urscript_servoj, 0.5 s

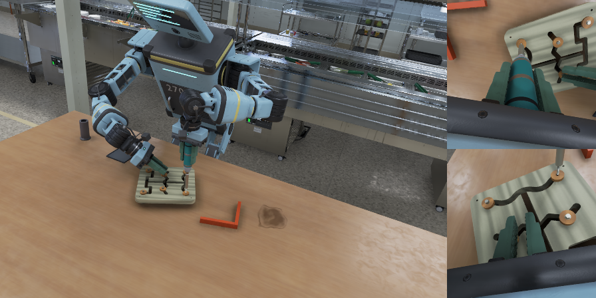R joints 98 4 -80 61 -62 59 -70, 518 154 82, -28 77 -58, 94 34 0, 13. L joints 123 47 -86 92 92 -96 46, 554 275 194, 1 0 -100, -1 -100 0, 30. Torso joints 377. Base. Camera 1470 762 838, -81 -32 -50, -42 90 11
servoj([1.7064, 0.0658, -1.3980, 1.0640, -1.0867, 1.0324, -1.2219]) # right
rq_move(226) # right
servoj([2.1387, 0.8144, -1.4944, 1.6139, 1.6102, -1.6809, 0.7974]) # left
rq_move(185) # left
set_torso([0.377])
set_base([0.000, 0.000, 0.0000])

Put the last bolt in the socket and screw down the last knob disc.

servoj([1.7064, 0.0666, -1.3981, 1.0656, -1.0870, 1.0319, -1.2212]) # right
servoj([2.1323, 0.8133, -1.4949, 1.6139, 1.6057, -1.6758, 0.7978]) # left
rq_move(252) # left
